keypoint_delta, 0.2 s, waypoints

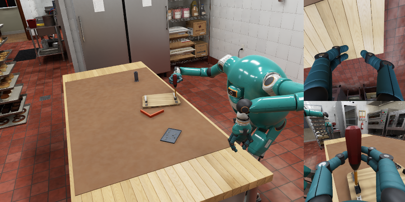R 134 736 1787, -18 4 -98, -98 0 18, 24, tips 0 -21 145, 12 21 146, -12 21 146. L 384 776 963, 0 100 0, 100 0 6, 29, tips 0 24 145, 12 -22 146, -12 -23 146. Base. Camera 1669, -3 45 89, 100 7 0

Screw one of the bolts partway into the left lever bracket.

R499511500486501503515501498t500522490i500482493m500483494 L500500500500500501500500500t500500500i500499500m500500500 B500500500
